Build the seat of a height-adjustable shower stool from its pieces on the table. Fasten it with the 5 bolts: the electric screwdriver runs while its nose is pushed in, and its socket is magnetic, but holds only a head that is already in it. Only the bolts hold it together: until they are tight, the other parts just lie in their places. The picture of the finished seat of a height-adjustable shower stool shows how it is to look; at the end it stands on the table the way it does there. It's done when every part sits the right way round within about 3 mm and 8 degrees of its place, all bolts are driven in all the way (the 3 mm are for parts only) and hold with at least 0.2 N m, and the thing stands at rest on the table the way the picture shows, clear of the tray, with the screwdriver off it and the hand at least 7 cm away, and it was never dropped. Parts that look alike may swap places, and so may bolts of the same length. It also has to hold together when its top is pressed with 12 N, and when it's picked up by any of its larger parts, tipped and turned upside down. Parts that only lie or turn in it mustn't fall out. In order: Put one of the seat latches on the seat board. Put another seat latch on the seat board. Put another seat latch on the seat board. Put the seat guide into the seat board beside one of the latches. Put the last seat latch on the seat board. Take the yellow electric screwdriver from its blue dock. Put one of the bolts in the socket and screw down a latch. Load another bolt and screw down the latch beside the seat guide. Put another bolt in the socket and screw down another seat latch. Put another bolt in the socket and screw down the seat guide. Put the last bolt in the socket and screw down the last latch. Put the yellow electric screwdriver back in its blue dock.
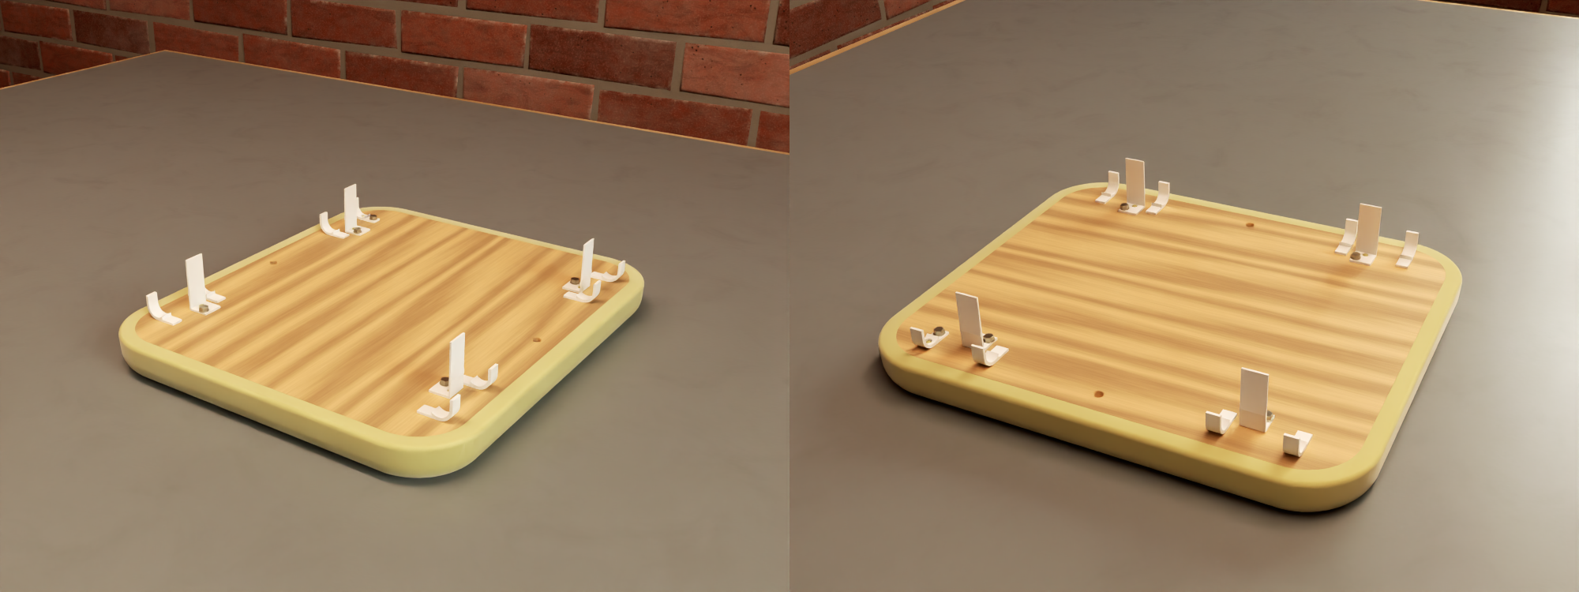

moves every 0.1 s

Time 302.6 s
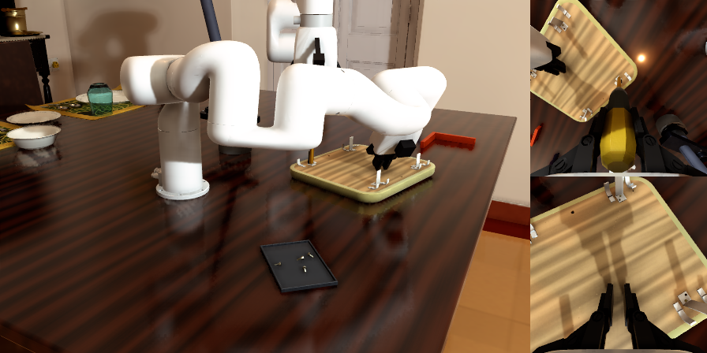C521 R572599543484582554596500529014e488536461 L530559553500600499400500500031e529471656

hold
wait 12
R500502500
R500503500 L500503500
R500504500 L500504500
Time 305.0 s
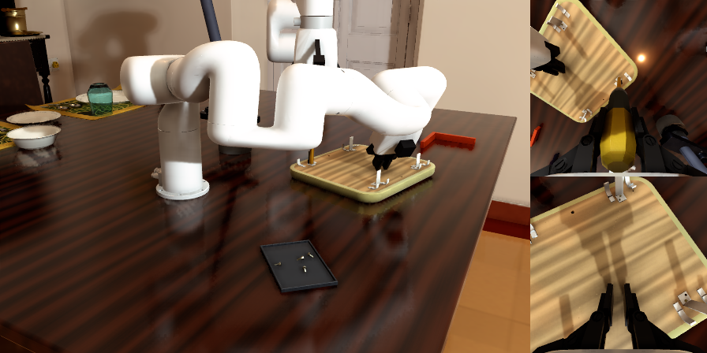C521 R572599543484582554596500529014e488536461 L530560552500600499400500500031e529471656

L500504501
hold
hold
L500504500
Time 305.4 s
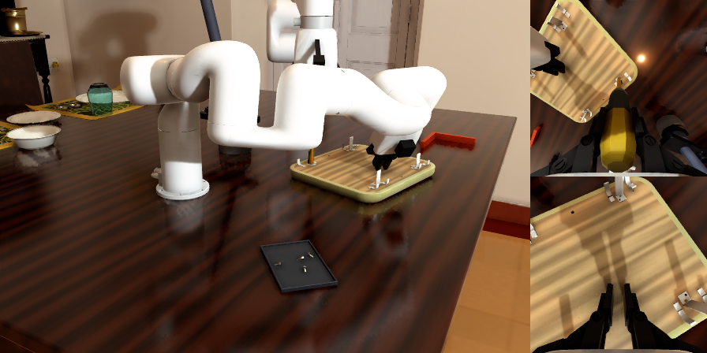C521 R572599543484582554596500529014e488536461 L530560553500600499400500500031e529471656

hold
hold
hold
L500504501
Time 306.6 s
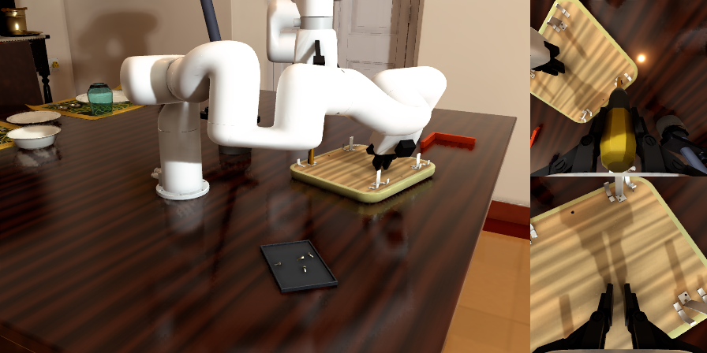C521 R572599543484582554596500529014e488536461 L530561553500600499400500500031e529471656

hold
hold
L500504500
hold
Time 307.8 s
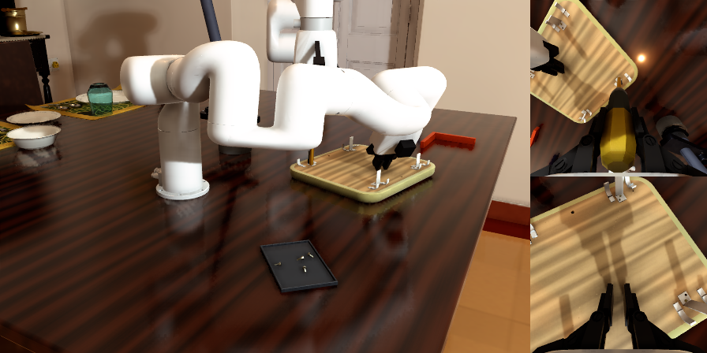C521 R572599543484582554596500529014e488536461 L530561552500600499400500500031e529471655

hold
hold
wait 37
L500504500500499500500
hold
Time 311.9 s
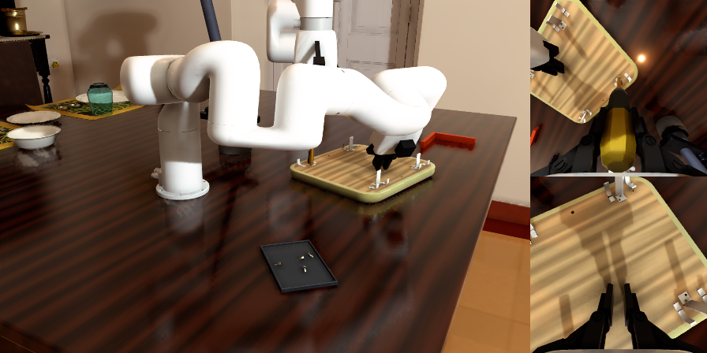C521 R572599543484582554596500529014e488536461 L530561552500600499400500499031e529471656

L500503501500498500500
L500503501500497500500
L500502501500497500500
L500500500500498500500
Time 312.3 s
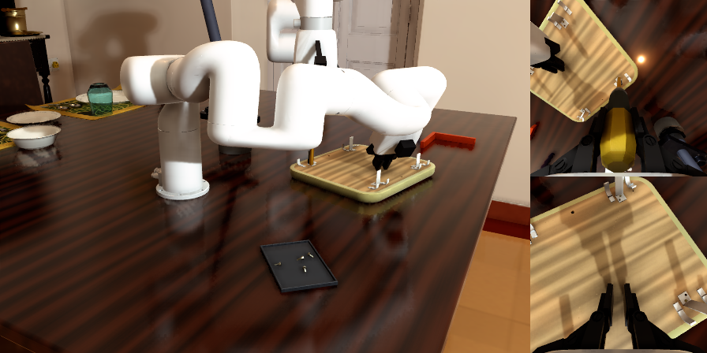C521 R572599543484582554596500529014e488536461 L530561553500600499400500495031e529471656

L500498500500498500500
L500496500
L501493500
L501487499
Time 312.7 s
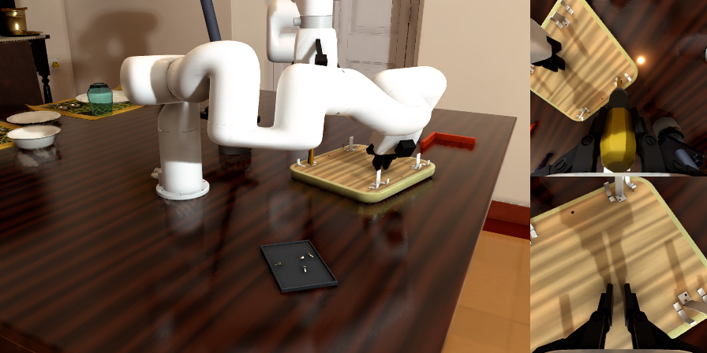C521 R572599543484582554596500529014e488536461 L530560553500600499400500494031e529471657

L501479498
R499501500 L501474497
R499495500 L501474498
R500484500 L501477498
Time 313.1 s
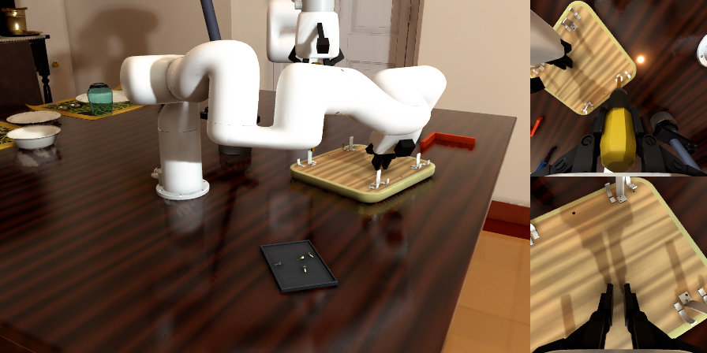C521 R572598543483582554596500529014e488536461 L530550552500600499400500494031e529471658

R500472498500500500495 L500483499
R497467492499500500500
R492470482497501500500 L500497500
R487475471495501499500
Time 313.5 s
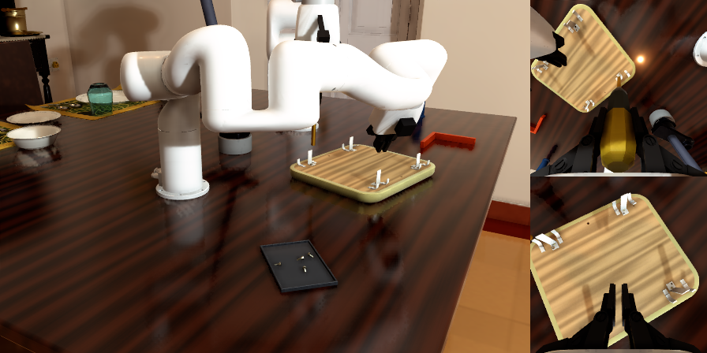C521 R570585538485584552596500528008e484529460 L530547552500600499400500494031e529470658

R481483461494502499500
R478488454494502500500
R477493453493502500500e465490492
R476495450492502500500
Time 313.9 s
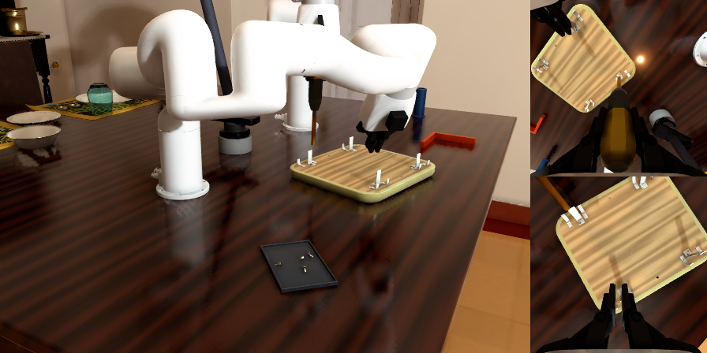C521 R560580519488589544597502524008e470523456 L530547552500600499400500494031e529470658

R475496451492502499500
R476496451492502499500
R475498450492502500500e465494499
R476499450493502499500
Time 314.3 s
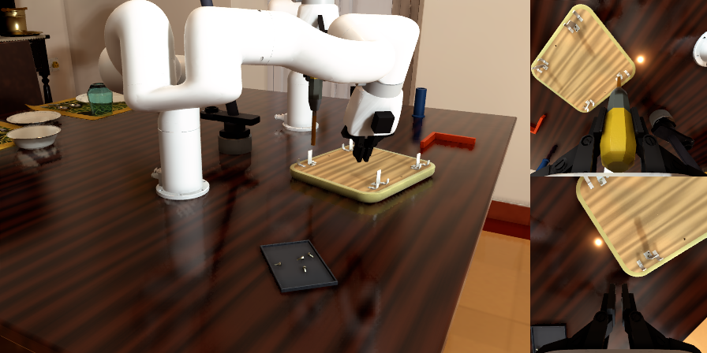C521 R550579498490594534598503521008e454520455 L530547552500600499400500494031e529470658

R476502449492502499500
R477502449492502499500
R477503451492502499500e472497505
R476503449492502499500
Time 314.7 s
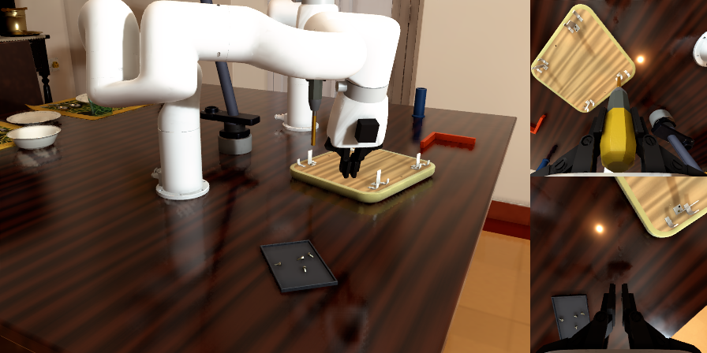C521 R540580476493597523598502517008e440518456 L530547552500600499400500494031e529470658

R476504450492502499500
R477505451492502499500e474500507
R476507450492503499500
R477508452493503498500
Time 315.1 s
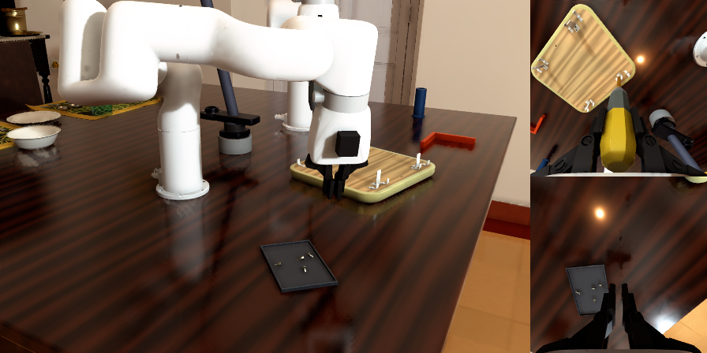C521 R530582455496599513599502514008e428518459 L530547552500600499400500494031e529470658

R476509451492503498500
R476512452492502498500e480506507
R479514456493502498500
R482519463494502499500
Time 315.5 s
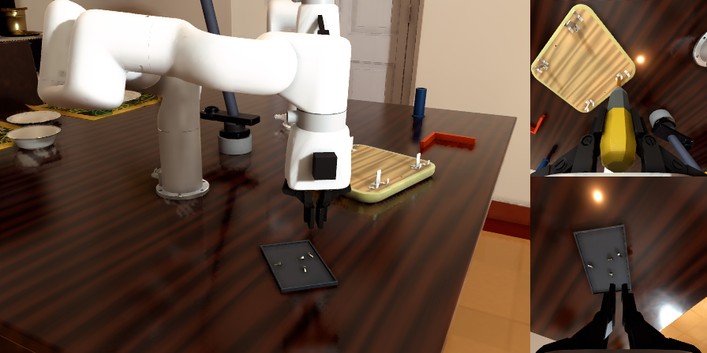C521 R521588436499600503599500510008e420520462 L530547552500600499400500494031e529470658

R488522474495501499500
R493527486
R497527494e497513497
R501520500
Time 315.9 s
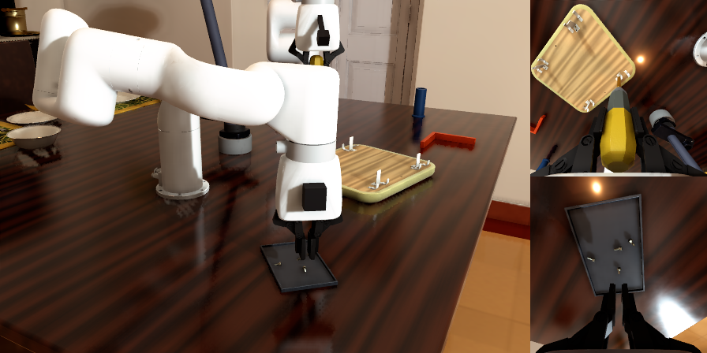C521 R518598430500600500600500510008e417523462 L530547552500600499400500494031e529470658

R501512501
R501505501
hold
hold
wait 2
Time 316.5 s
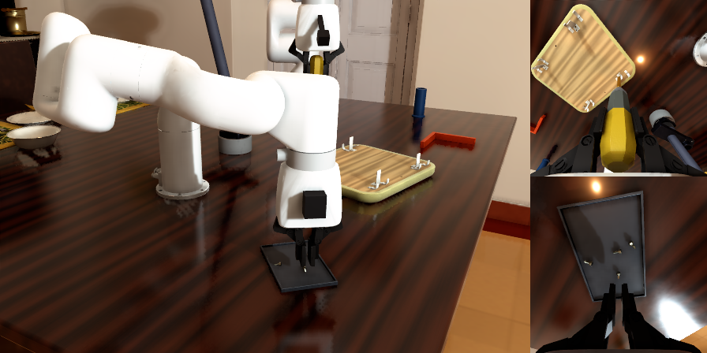C521 R518600430500600500600500510008e418525461 L530547552500600499400500494031e529470658

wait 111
R500503500500501500500
R500505500
R500509500500501500500
R500510499
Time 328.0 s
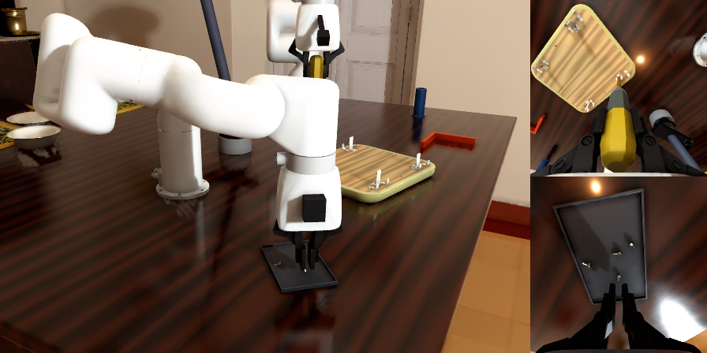C521 R518602430500600500600500509008e418525461 L530547552500600499400500494031e529470658

R500511500500501500500
R500507500
R500504500
hold
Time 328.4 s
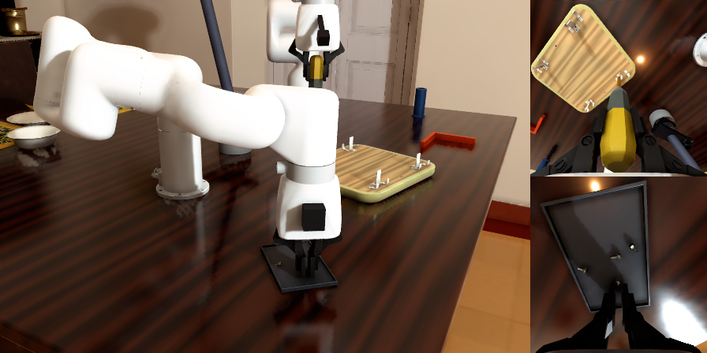C521 R518606430500600500600500508008e418527461 L530547552500600499400500494031e529470658

hold
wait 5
R500500499
R500501499
R500502499
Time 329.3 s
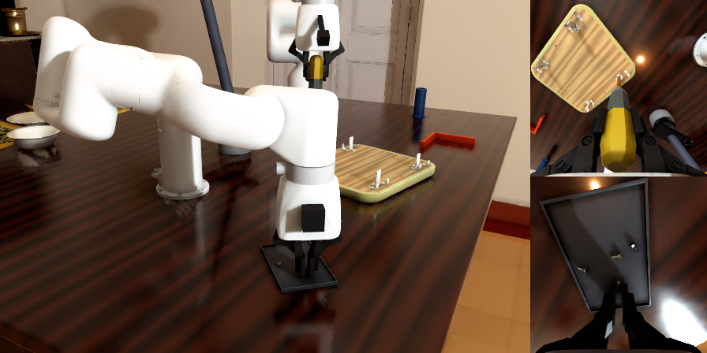C521 R518606430500600500600500508008e418527461 L530547552500600499400500494031e529470658

R500503500
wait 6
R500501501
hold
R499502501
hold
R499502501500500500500
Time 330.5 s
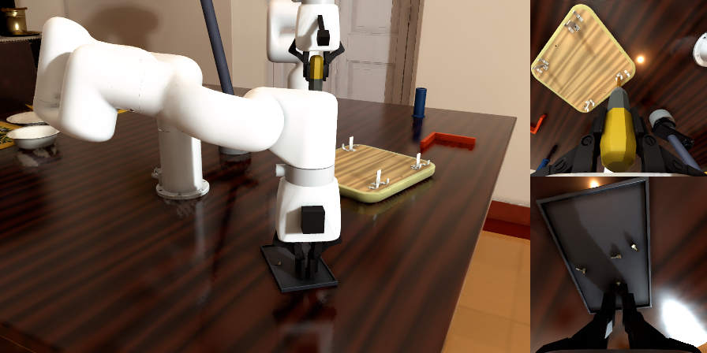C521 R518606430500600499600500508008e418527461 L530547552500600499400500494031e529470658

hold
hold
hold
R500502501500500500495
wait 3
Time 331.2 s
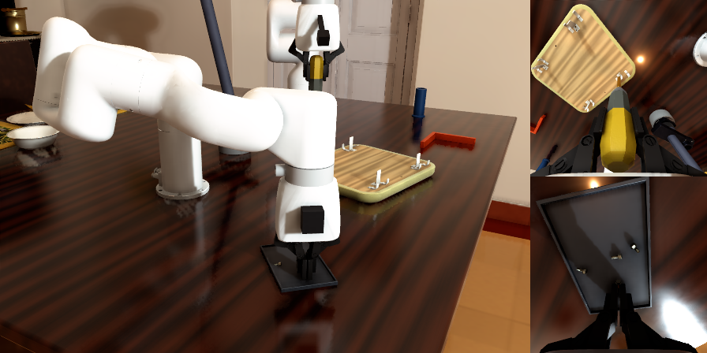C521 R518607430500600499600500507003e418527461 L530547552500600499400500494031e529470658

R500502501500500500494
R500499500
hold
R500502500
R500502500
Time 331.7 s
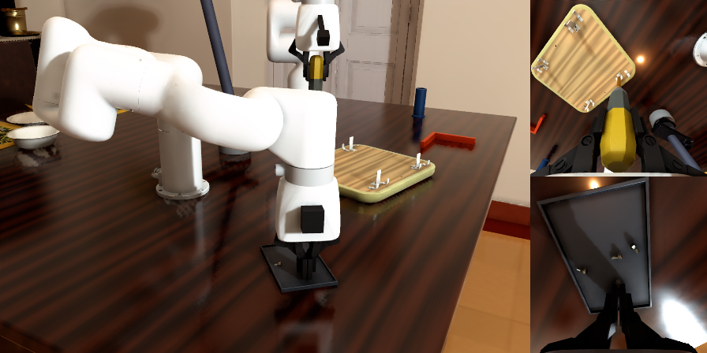C521 R518607430500600499600500507002e418527461 L530547552500600499400500494031e529470658

hold
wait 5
R500499501 L501497499
R500494501 L504493497
R501485502 L510487495
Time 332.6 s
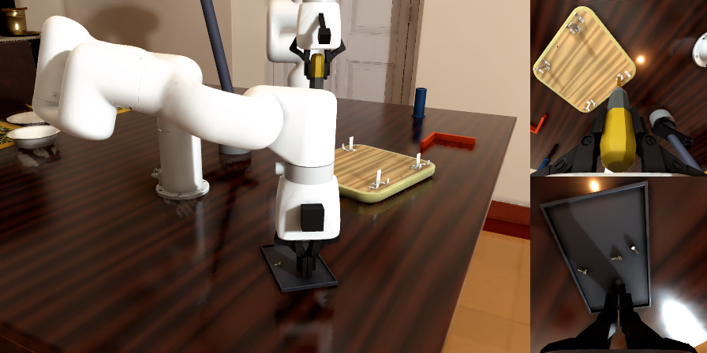C521 R518605430500600499600500507002e418526461 L531545551500600499400500494031e529471658

R502476504502501499500 L516480492
R506473512504503497500e496498503 L520474489
R511478524508506494500 L522471488
R517484538511509491500 L523472487500498500500
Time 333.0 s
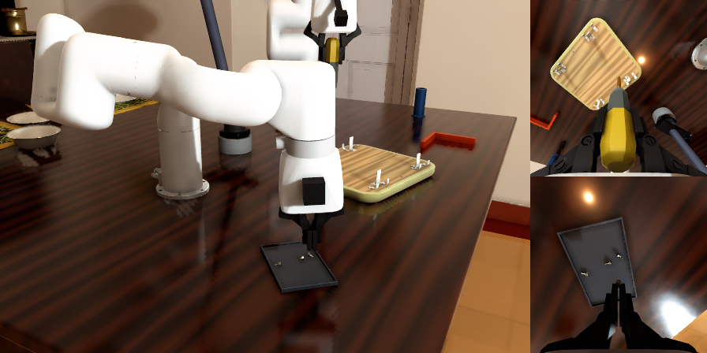C521 R521595438507600507600493501002e416525462 L540535547500600499400500494031e530471654

R521488546514511489500 L521475487500495500500
R522490550516512489500e488520502 L518482489500489500500
R522491551517512489500 L516488490500482500500
R523492552518511489500 L514492491500477500500
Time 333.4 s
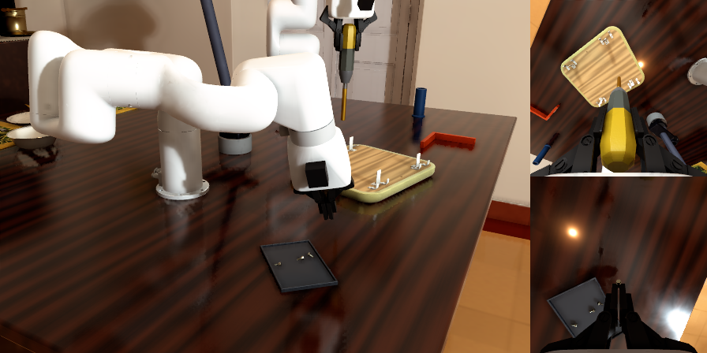C521 R531591459524593526596480481002e411532463 L547528542500600499403500474031e531473648

R524491552519511489500e491527502 L513496492500475500500
R523491553520511490500 L514497492500473500500
R523491553519511491500 L513497493500473500500
R522491552520510491500e496529503 L513497493500473500500
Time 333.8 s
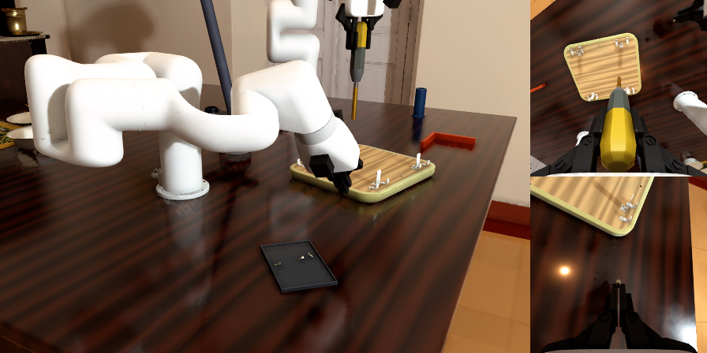C521 R540587481542579545588476460002e409542464 L553527539500600500421500439031e532475643

R522490553520509491500 L513497493500474500500
R521490551520509492500e501530502 L513497492500474500500
R522491554521509492500 L513497492500473500500
R523491553522508493500e509522497 L512497493500474500500
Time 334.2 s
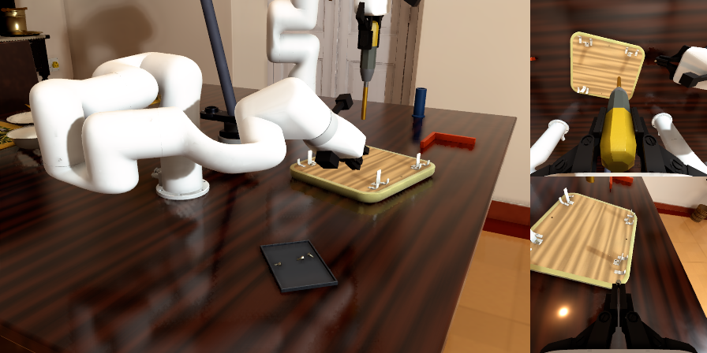C521 R549583503556558559580482442002e410554464 L558526536500600500450500413031e533477638

R523491553522507493500e516514493 L513497494500475500500
R521491550521506493500 L510497494500480500500
R519492548521505494500e526509488 L506499495500486500500
R516493541518504495500 L504498498500491500500
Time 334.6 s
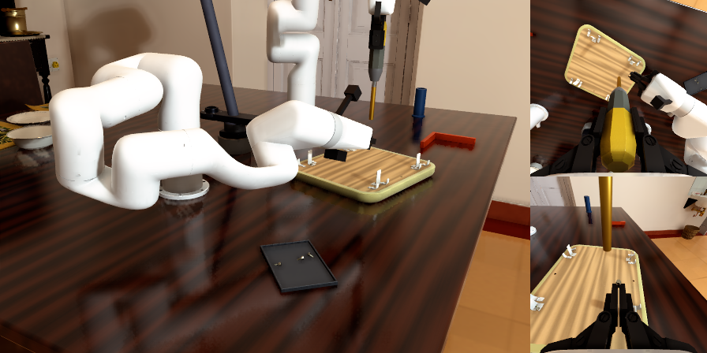C521 R558579524564533569574495433002e419559460 L562526534500600500475500403031e534479634

R512495530513503497500
R508498518508502498500
hold
hold
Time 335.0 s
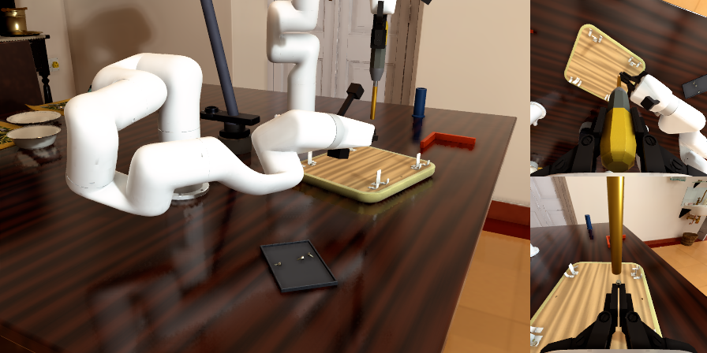C521 R560578531567524571573500431002e426562457 L562526534499600500477500403031e534479634

R500501500
L500499500
hold
hold
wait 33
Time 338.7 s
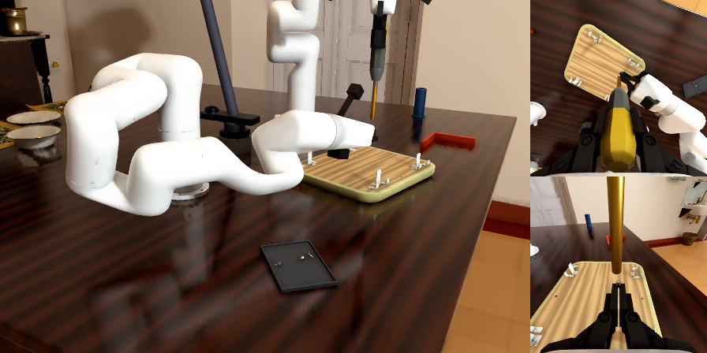C521 R560578531567524571573500431002e426562457 L562526534499600500476500403031e534479634

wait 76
L501500500
L502504499
L502507500
L501508500
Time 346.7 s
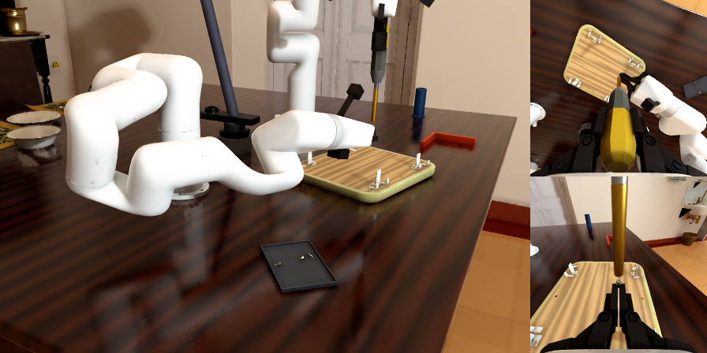C521 R560578531567524571573500431002e426562457 L563528534499600500476500403031e534479634

L500505500
L500504500
L500503500
L500502500
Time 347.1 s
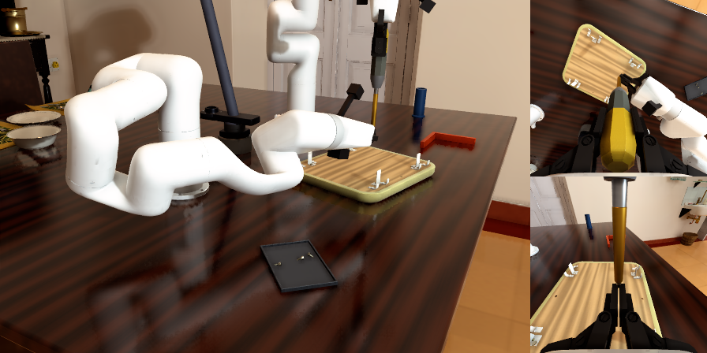C521 R560578531567524571573500431002e426562457 L563530534499600500476500403031e534479634

hold
hold
R500499500
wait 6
L500500500500502500500
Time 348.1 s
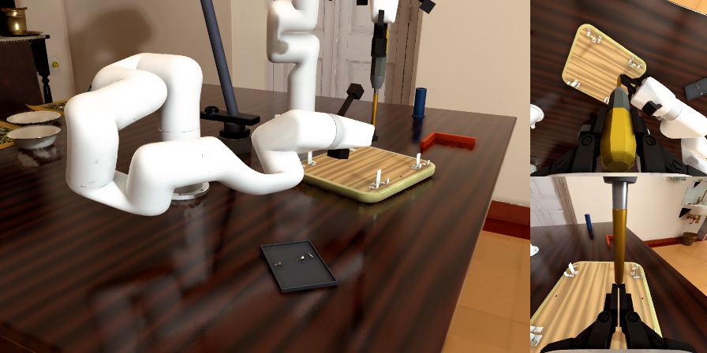C521 R560578531567525570573500431002e426562457 L563530534499600500476500403031e534479635

L499500500500512500500
L499500500500524500500
L500500500500530500500
L501500500500530500500
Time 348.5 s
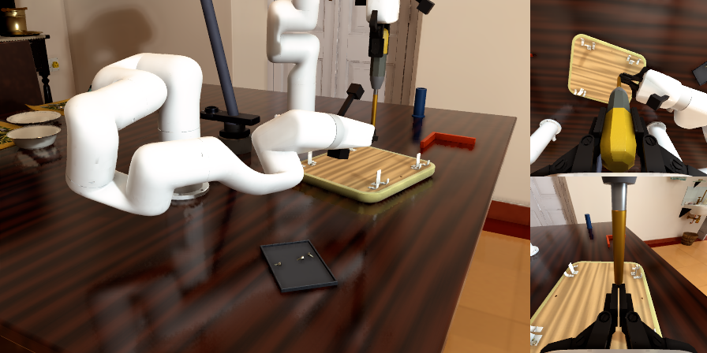C521 R560578531567525570573500431002e426562457 L563530534500600500450500414031e534479635

L501500500500530500500
L500499500500531500500
L500498500500531500500
L500498500500530500500
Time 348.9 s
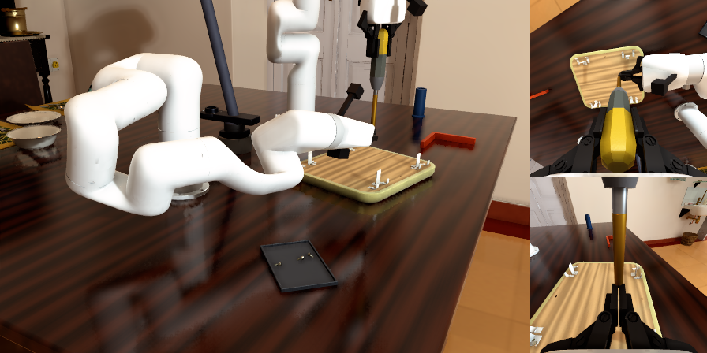C521 R560578531567524571573500431002e426562457 L563530534500600500417500444031e535479635

L501499500500530500500e498499501
L500499500500530500500
L500499500500531500500
L500499500500531500500
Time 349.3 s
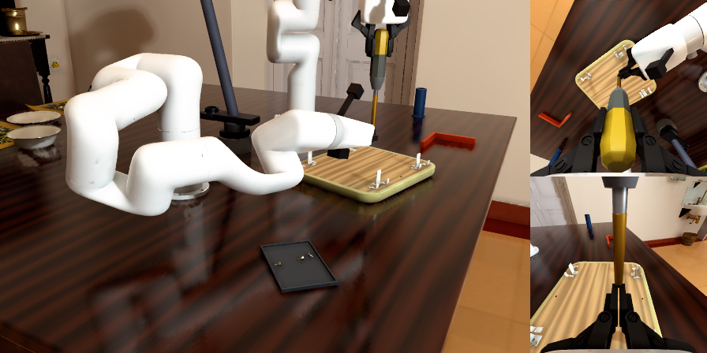C521 R560578531567524571573500431002e426562457 L563530534500600500401500486031e535479635

L500498500500531500500
L500498499500528500500
L499499499500514500500
L499499499499500500500
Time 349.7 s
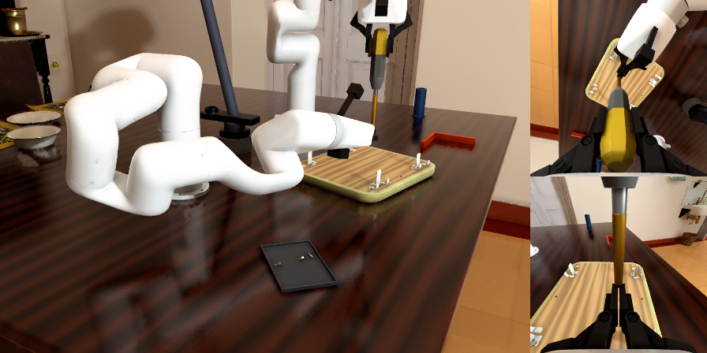C521 R560578531567524570573500431002e426562457 L563530534500600500402500522031e536479635

L499499500499495500500
hold
hold
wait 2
L500499499499500501500
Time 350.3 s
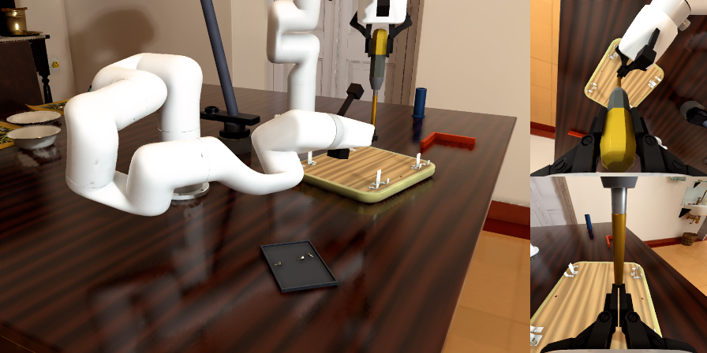C521 R560578531567524571573500431002e426562457 L563530534501600500402501518031e536478636

hold
hold
R500500500500500500514
R500500500500500500508
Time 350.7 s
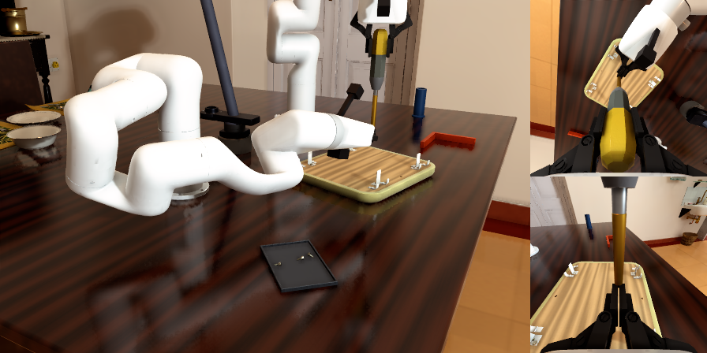C521 R560578530567524570573500431002e426562457 L563530534500600500402500518031e536479635

hold
hold
hold
hold
hold
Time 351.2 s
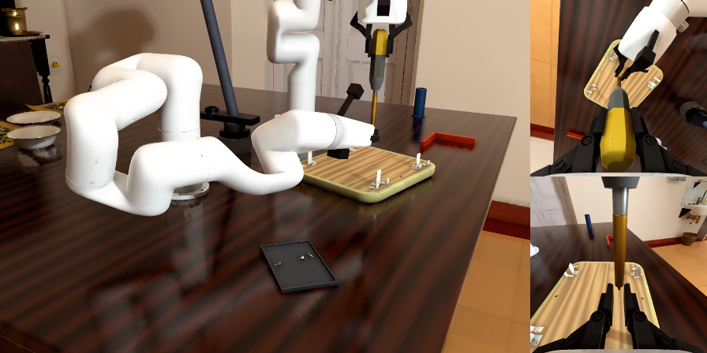C521 R560578530567524570573500431014e426562457 L563530533500600499402500518031e536478636

hold
hold
hold
hold
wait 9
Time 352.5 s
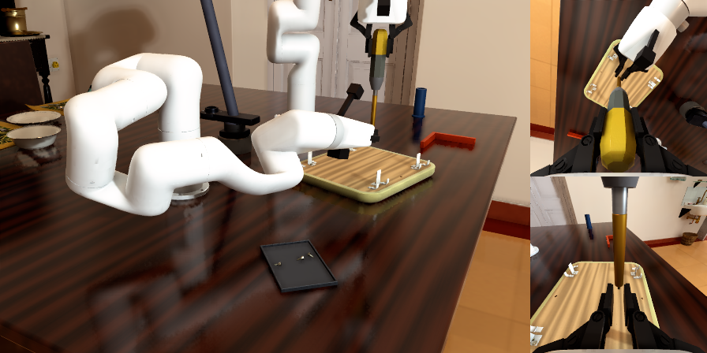C521 R560578530567524570573500431014e426562457 L563530533500600499402500518031e536478636

R498500497 L501497501
R494499493 L502495503
R488497486 L505492506
R482494483500501500500 L508492510
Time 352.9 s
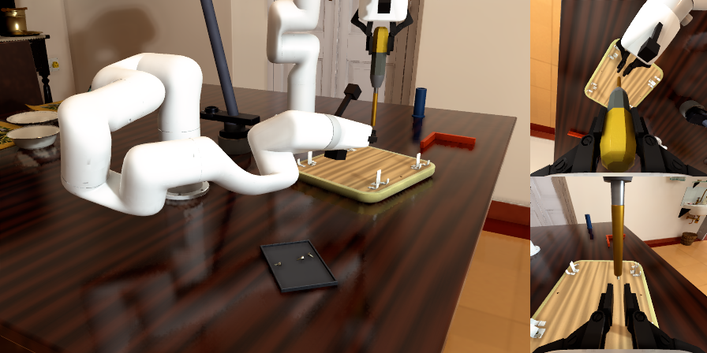C521 R558577528567524570573500431014e420563460 L564529535500600499402500518031e536478637

R479493480499502503500 L509497518501500500500
R480494485498503507500 L507502526
R486499491496508513500 L502508534
R493503500495512518500 L499512539
